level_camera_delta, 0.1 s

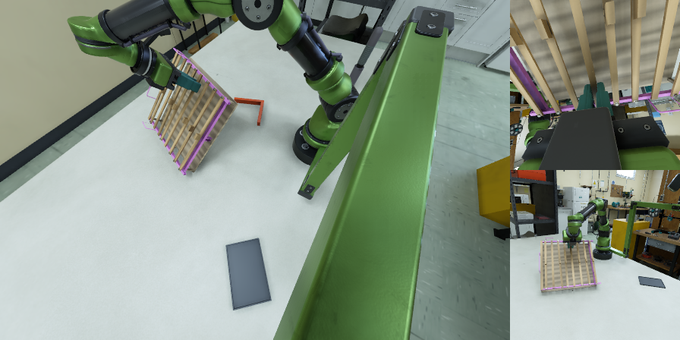R -181 323 460, 54 74 41, -60 0 80, 10. Camera 528, 0 88 47, 100 0 0

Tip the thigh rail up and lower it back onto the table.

R505505504498500503490
